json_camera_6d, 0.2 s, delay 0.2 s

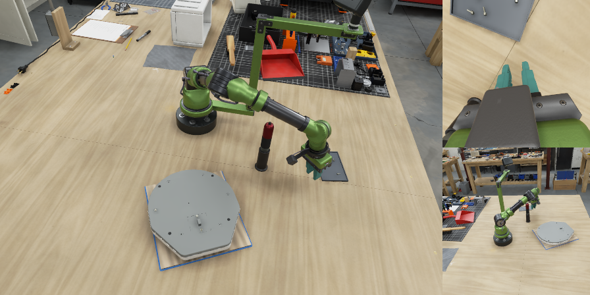R 319 86 1120, 16 61 78, 52 62 -59, 23. Camera 896, 5 -71 -70
{"arm": {"position": [0.319, 0.086, 1.120], "rotation": [0.840, -0.497, 0.218, 0.519, 0.620, -0.588], "gripper": 0.023}}

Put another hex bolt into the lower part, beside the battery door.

{"arm": {"position": [0.398, 0.071, 1.157], "rotation": [0.924, -0.274, 0.266, 0.382, 0.661, -0.646], "gripper": 0.026}}
